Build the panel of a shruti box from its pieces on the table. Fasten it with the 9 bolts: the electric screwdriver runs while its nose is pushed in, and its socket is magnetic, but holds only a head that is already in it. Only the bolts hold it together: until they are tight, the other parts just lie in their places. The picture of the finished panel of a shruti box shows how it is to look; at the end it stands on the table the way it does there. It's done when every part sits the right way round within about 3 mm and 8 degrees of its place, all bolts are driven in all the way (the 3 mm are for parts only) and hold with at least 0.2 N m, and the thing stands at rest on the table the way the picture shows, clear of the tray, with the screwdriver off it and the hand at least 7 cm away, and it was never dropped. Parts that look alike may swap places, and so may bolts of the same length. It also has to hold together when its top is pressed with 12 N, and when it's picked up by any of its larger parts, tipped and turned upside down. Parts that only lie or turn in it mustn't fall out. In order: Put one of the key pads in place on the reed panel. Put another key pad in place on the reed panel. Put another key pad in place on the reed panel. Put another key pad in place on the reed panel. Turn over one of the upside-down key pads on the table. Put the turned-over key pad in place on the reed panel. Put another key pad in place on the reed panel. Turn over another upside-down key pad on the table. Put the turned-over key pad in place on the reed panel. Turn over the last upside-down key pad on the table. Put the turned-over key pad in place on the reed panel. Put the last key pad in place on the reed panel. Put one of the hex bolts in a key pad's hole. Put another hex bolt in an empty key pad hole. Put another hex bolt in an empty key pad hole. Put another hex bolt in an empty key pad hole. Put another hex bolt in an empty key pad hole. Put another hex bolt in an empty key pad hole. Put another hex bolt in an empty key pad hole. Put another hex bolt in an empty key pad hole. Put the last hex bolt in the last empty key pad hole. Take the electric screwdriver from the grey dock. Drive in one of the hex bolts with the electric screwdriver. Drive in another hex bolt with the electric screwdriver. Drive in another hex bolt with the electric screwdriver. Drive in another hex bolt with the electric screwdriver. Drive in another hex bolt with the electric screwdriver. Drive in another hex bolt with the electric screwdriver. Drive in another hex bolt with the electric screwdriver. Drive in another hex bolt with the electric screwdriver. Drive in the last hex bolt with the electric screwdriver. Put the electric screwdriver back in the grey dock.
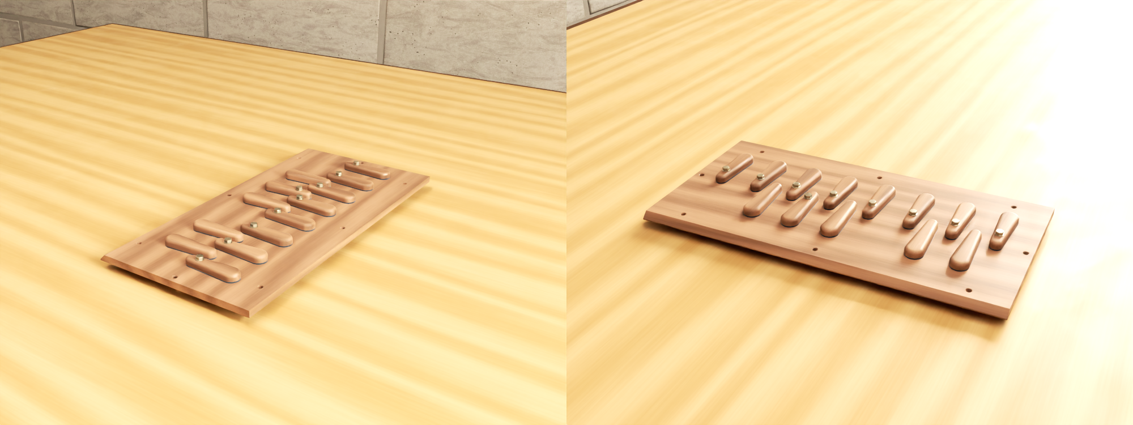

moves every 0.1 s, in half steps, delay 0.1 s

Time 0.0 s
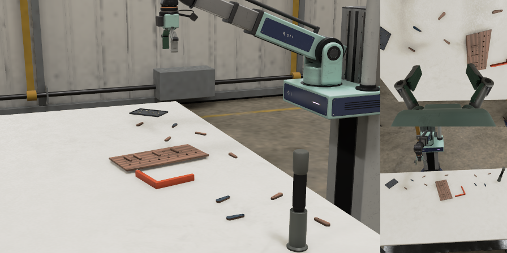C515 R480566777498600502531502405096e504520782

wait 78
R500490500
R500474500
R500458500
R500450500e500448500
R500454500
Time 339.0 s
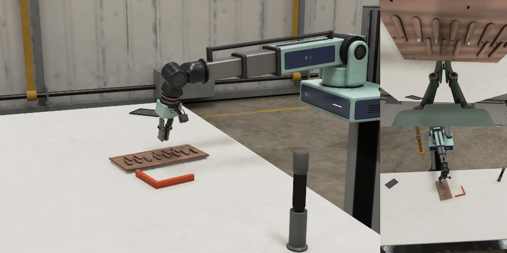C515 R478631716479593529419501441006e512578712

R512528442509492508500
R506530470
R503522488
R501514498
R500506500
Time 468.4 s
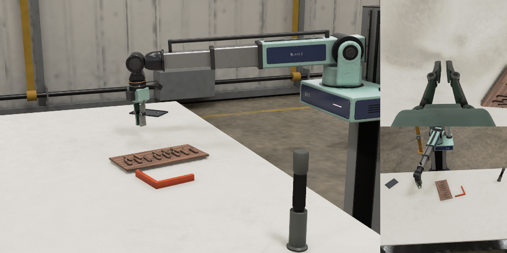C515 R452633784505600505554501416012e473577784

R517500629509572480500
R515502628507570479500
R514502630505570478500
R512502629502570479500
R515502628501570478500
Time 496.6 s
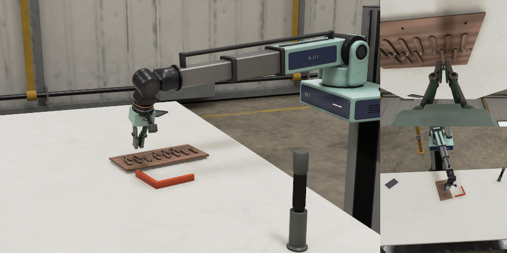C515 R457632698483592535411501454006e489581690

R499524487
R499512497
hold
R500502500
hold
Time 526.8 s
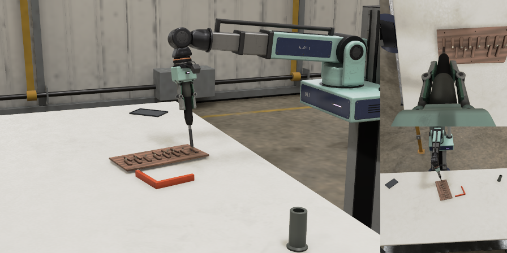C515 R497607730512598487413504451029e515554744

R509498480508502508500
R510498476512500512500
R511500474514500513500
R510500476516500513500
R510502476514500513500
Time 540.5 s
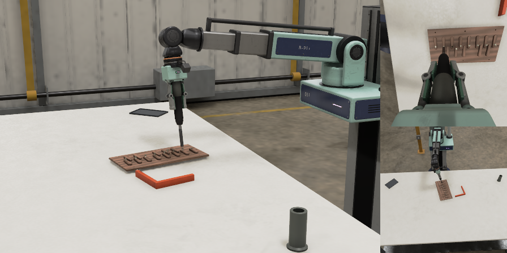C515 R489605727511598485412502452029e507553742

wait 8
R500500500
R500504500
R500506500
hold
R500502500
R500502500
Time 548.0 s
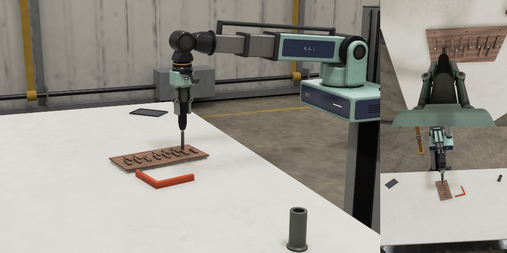C515 R493608719501600503412502452029e516555727

R498514499
hold
hold
R500514500
hold
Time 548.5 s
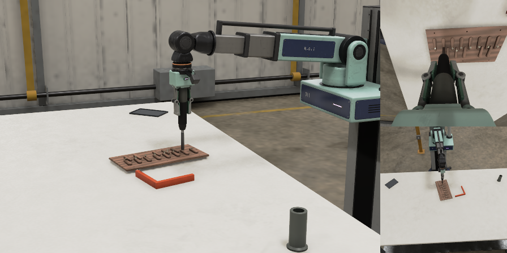C515 R493608719501600503412502452029e516555727

hold
hold
hold
R500514500
hold
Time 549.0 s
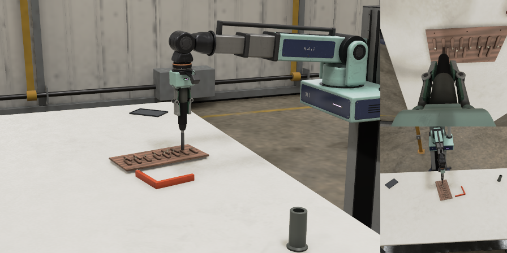C515 R493608719501600503412502452029e516555727

hold
hold
R498514499
hold
R500514500
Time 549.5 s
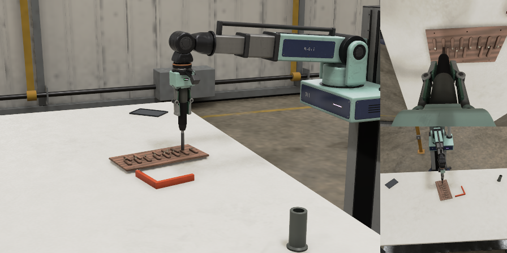C515 R493609719501600503412502452029e516555727

R500514500
hold
hold
hold
hold
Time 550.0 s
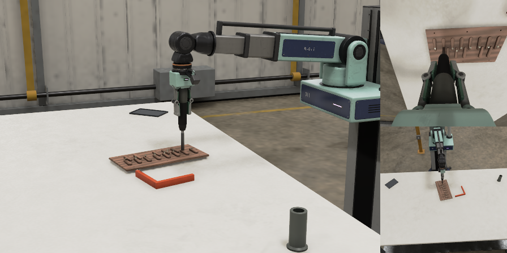C515 R493609719501600503412502452029e516555727

hold
hold
hold
hold
hold
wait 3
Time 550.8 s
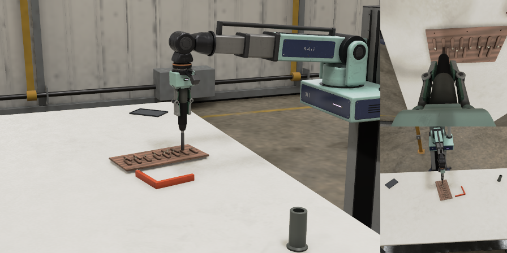C515 R493609719501600503412502452029e516555727

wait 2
R503506503498500504500
R509498508494500508500
R519498521484500517500
R530502532476500527500
R537508540469500532500
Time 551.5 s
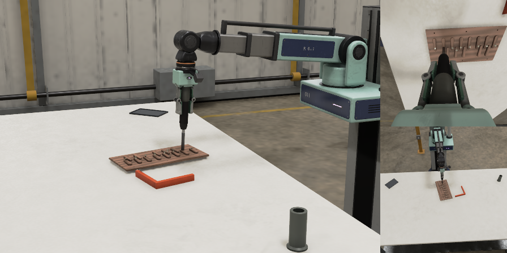C515 R496608722493600495413491452029e524555734

R541514541468500534500
R539518541468500534500
R538520538469502532500
R529508530479502524500
R516496518
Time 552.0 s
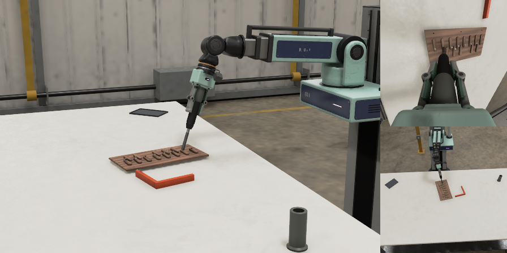C515 R505611731469591472419459459029e547563753

R492482503500500496500
R473472493505498483500
R446474479511498470500
R426478470515496461500
R413484465515494454500
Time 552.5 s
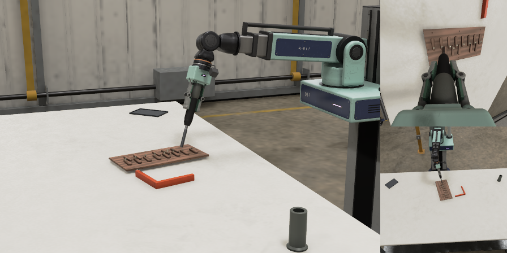C515 R498607729482595476414473456029e532557749

R409488463516494452500
R419490470513494460500
R438494478512496468500
R464498487
hold
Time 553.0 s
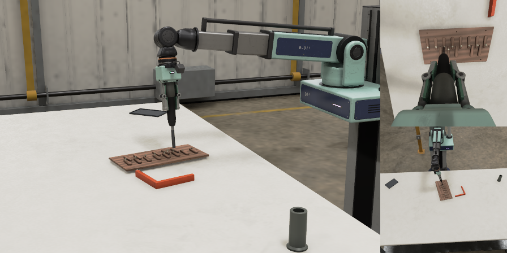C515 R482605723510598485412502452029e500553738

R496498498501500498500
hold
hold
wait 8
R500502500
R502506501
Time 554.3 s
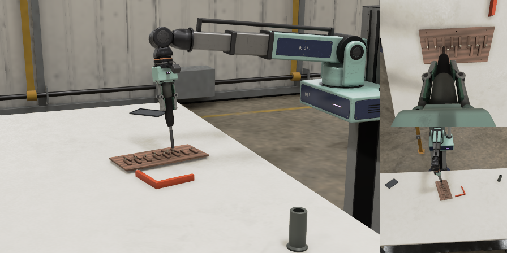C515 R481605722511598485412503452029e499553738

R502508501
hold
R502502501
R500498500
hold
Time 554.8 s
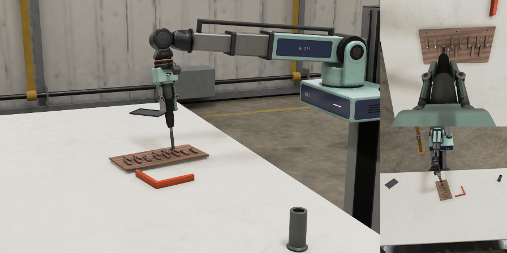C515 R481606723511598485412503452029e499554738

hold
hold
hold
hold
hold
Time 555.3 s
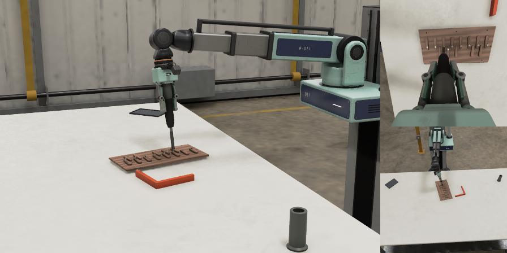C515 R481606723511598485412503452029e499554738

hold
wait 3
R501498498
R502500496
R504502495
R505502493
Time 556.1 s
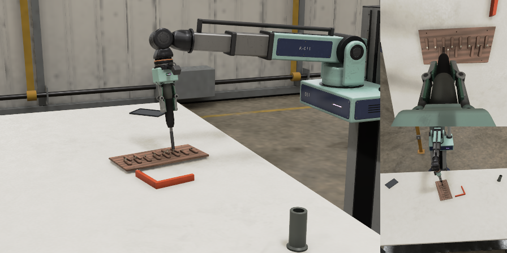C515 R482606722511598485412502452029e500554737

R505502493
R505502493
R506500492502500501500
R508498486507500505500
R511498479512500507500
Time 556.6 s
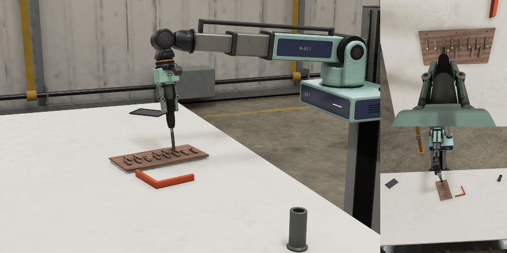C515 R483607721509599487412502452029e502554735

R513498475516500509500
R513500475518500510500
R512500477518500510500
R510500481516500509500
hold
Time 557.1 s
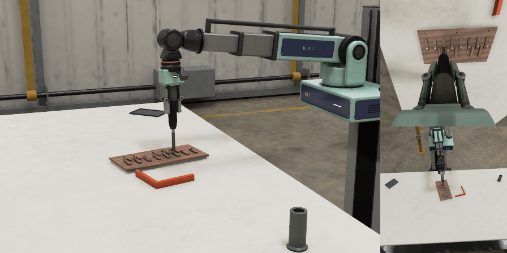C515 R485606715501600501412502452029e508553724

hold
R500500500
R499500502500500500500
hold
hold
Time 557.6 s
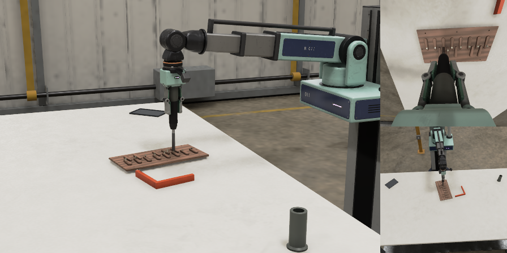C515 R486606715500600503412502452029e509553723

hold
hold
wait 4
R500502500
R500506500
R500510500
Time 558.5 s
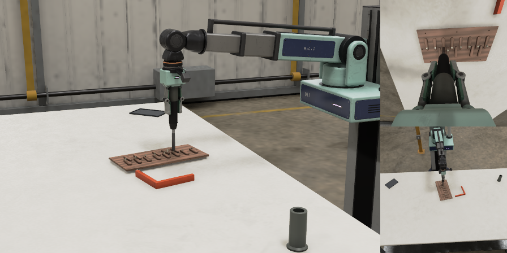C515 R486606715500600503412502452029e509553723

R500510500
R500510500
R500510500
R500510500
R500510500
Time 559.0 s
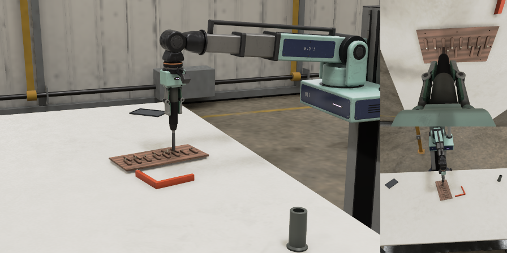C515 R486607715500600503412502452029e509554723

R500512500
hold
R500512500
hold
R500512500
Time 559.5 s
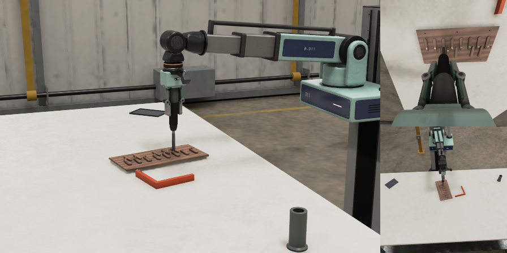C515 R486607715500600503412501452029e509554723

R500514500
hold
hold
hold
hold
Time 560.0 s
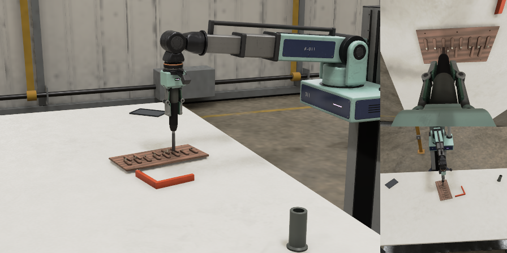C515 R486608715500600503412501452029e509555723

hold
hold
R500514500
hold
hold
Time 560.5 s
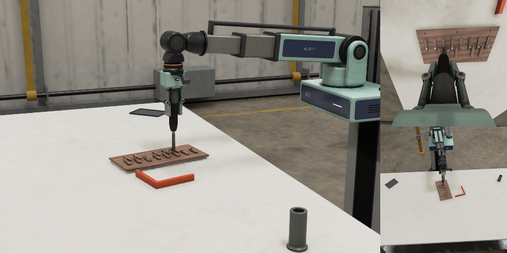C515 R486608715500600503412501452029e509555723

hold
hold
hold
hold
R500514500
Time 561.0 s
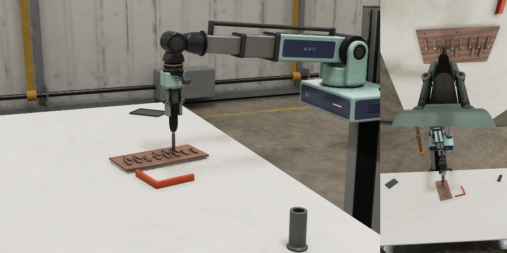C515 R486608715500600503412501452029e509555723

hold
hold
hold
hold
hold
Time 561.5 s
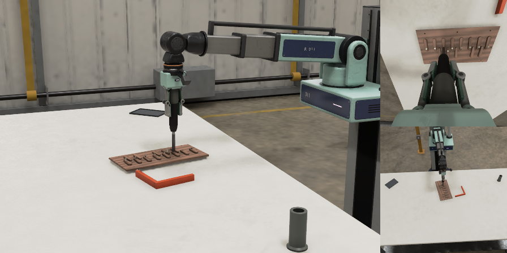C515 R486608715500600503412501452029e509555723

R500514500
hold
hold
hold
hold
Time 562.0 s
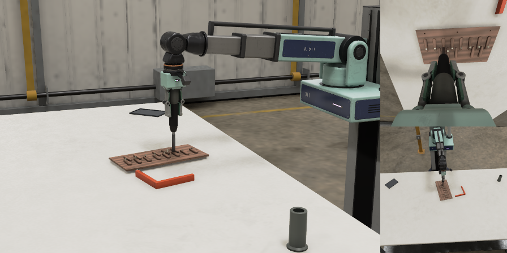C515 R486608715500600503412501452029e509555723

hold
hold
hold
hold
R500512500
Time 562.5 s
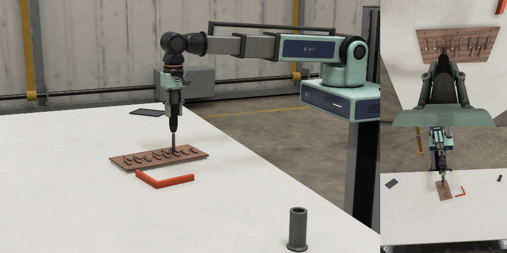C515 R486609715500600503413501451029e509555723

hold
hold
hold
hold
hold
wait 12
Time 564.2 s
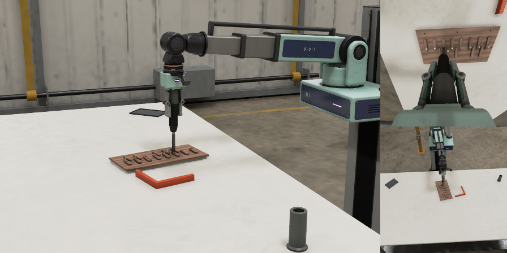C515 R486609715500600503412501452029e509555723

hold
hold
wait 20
R504506502499500502500
R510498502499500508500
R525496507496500520500
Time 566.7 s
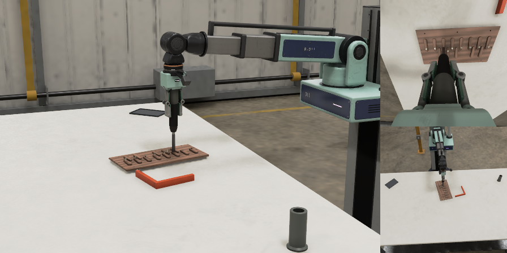C515 R486608715499600503412501452029e510555724

R541500511492500534500
R553508514489500541500
R556512515487500545500
R556518515487500545500
R553520514488500543500
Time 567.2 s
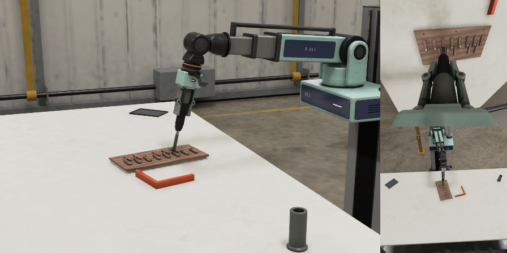C515 R496609718472596496416474453029e538559731

R541510511491500531500
R525496507
R503480497504500495500
R481472488511502485500
R461474475519502476500
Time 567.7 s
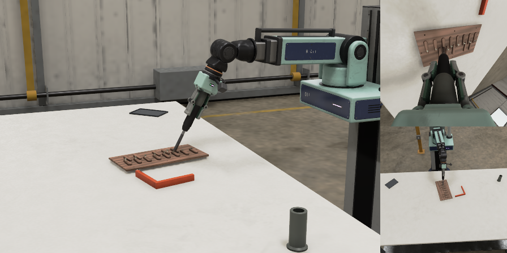C515 R502609719458590493421460454029e547560733

R445476466526504470500
R436482457530504465500
R432488456534506462500
R438492462529506467500
R452496471523506473500
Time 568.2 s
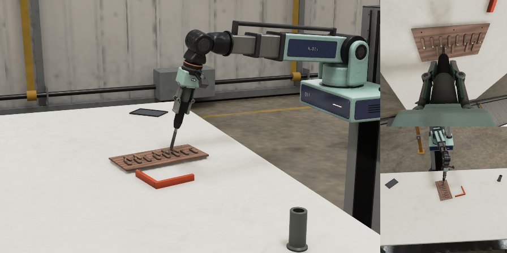C515 R490605711481597513413490452029e520554714

R470498483513504484500
hold
hold
hold
hold
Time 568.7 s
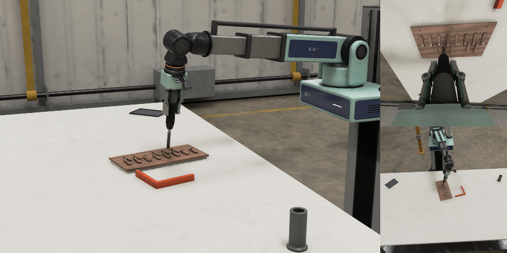C515 R484605708491597521412502453029e512553708

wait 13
R501498498
R501502498
R501504498
R501506498
R500504500499500502500
R500502500
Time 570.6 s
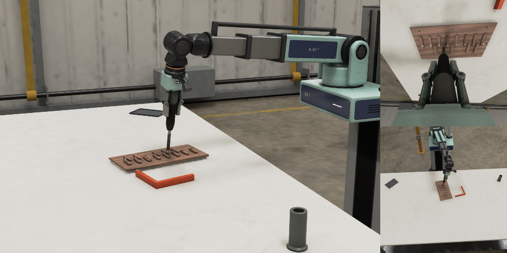C515 R484606708491597521412502453029e512554708

R500502500
R500502500
R500498500
hold
hold
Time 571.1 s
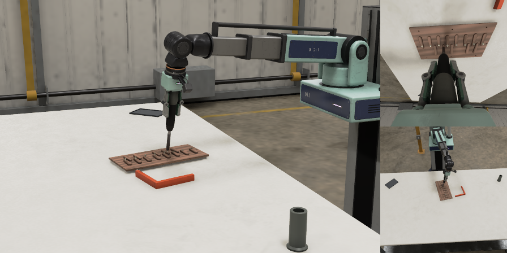C515 R484606708490597521412501453029e512555708

hold
hold
hold
hold
hold
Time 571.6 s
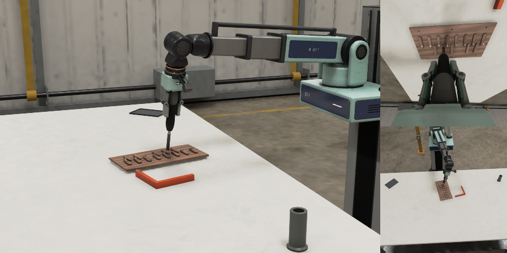C515 R484606708490597521412501453029e512555708

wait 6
R498500504
R498502506
R497502507
R495502507
R495502507
